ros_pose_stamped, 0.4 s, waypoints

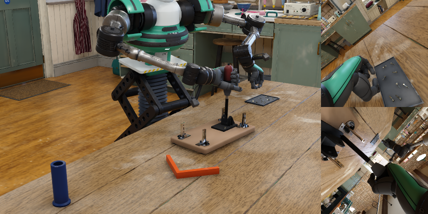R 615 -62 176, 75 65 -10, -65 73 -22, 0, tips 35 63 103, 20 37 70, 5 35 70, -9 30 67, -21 29 66. L 388 292 46, 8 2 -100, 23 -97 0, 4, tips 17 -33 106, 18 -61 108, 6 -43 74, -10 -40 66, -22 -39 60. Base. Camera 1634 -1264 594, -75 59 -31, 62 78 -1
right_pose: {position: {x: 0.6150, y: -0.0616, z: 0.1760}, orientation: {x: -0.332, y: 0.664, z: 0.163, w: 0.650}}
right_gripper: {position: 0.0000}
right_thumb: {thumb_x: 0.0351, thumb_y: 0.0632, thumb_z: 0.1032}
right_index: {index_x: 0.0197, index_y: 0.0365, index_z: 0.0697}
right_middle: {middle_x: 0.0054, middle_y: 0.0351, middle_z: 0.0700}
right_ring: {ring_x: -0.0089, ring_y: 0.0303, ring_z: 0.0669}
right_little: {little_x: -0.0213, little_y: 0.0287, little_z: 0.0658}
left_pose: {position: {x: 0.3884, y: 0.2920, z: 0.0460}, orientation: {x: -0.993, y: -0.114, z: -0.039, w: 0.005}}
left_gripper: {position: 0.0037}
left_thumb: {thumb_x: 0.0174, thumb_y: -0.0334, thumb_z: 0.1060}
left_index: {index_x: 0.0179, index_y: -0.0611, index_z: 0.1079}
left_middle: {middle_x: 0.0058, middle_y: -0.0430, middle_z: 0.0737}
left_ring: {ring_x: -0.0103, ring_y: -0.0399, ring_z: 0.0660}
left_little: {little_x: -0.0216, little_y: -0.0392, little_z: 0.0600}
base: {forward: 0.0000, left: 0.0000, turn_left: 0.000}

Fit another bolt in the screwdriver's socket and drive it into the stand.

right_pose: {position: {x: 0.6152, y: -0.0623, z: 0.1689}, orientation: {x: -0.332, y: 0.661, z: 0.162, w: 0.653}}
right_thumb: {thumb_x: 0.0344, thumb_y: 0.0651, thumb_z: 0.1019}
right_index: {index_x: 0.0206, index_y: 0.0436, index_z: 0.0558}
right_middle: {middle_x: 0.0050, middle_y: 0.0429, middle_z: 0.0564}
right_ring: {ring_x: -0.0103, ring_y: 0.0403, ring_z: 0.0495}
right_little: {little_x: -0.0221, little_y: 0.0385, little_z: 0.0486}
left_pose: {position: {x: 0.3885, y: 0.2920, z: 0.0460}, orientation: {x: -0.993, y: -0.114, z: -0.039, w: 0.005}}
left_gripper: {position: 0.0040}
left_thumb: {thumb_x: 0.0175, thumb_y: -0.0331, thumb_z: 0.1060}
left_index: {index_x: 0.0185, index_y: -0.0605, index_z: 0.1079}
left_middle: {middle_x: 0.0057, middle_y: -0.0431, middle_z: 0.0733}
left_ring: {ring_x: -0.0103, ring_y: -0.0401, ring_z: 0.0654}
left_little: {little_x: -0.0215, little_y: -0.0392, little_z: 0.0600}
base: {forward: 0.0000, left: -0.0002, turn_left: 0.000}
